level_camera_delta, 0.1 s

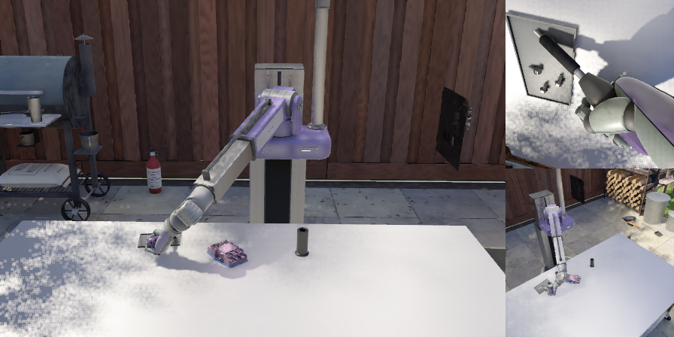R -370 826 1516, -92 13 37, 9 99 -13, 0, tips 36 65 102, 19 31 76, 6 29 74, -9 25 70, -21 27 71. Base. Camera 877, 0 35 94, 100 0 0

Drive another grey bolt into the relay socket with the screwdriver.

R501498501500500499500t497508495i501498476m500500496r500502481l502500475 B500500500
